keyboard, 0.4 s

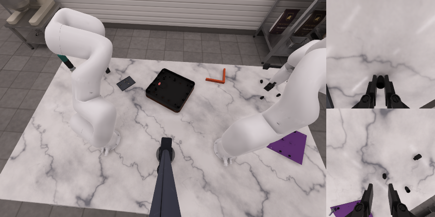R 634 653 473, -1 100 1, 76 0 65, 32. L -409 750 685, 0 100 0, -65 0 76, 15. Camera 787, 0 90 44, 100 0 0

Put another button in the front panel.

R> d25 f39 s7 L> x15
